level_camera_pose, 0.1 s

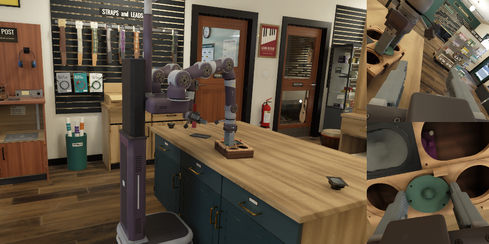R 306 480 1820, 0 100 0, 24 0 -97, 65. L 136 369 1975, 42 0 -91, -79 -49 -36, 62. Base. Camera 554, 1 19 98, 100 -3 0
R576620705500600500524500403065 L534592744542500409421451464062 B500500500

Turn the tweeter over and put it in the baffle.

R576621705500600500524500403059
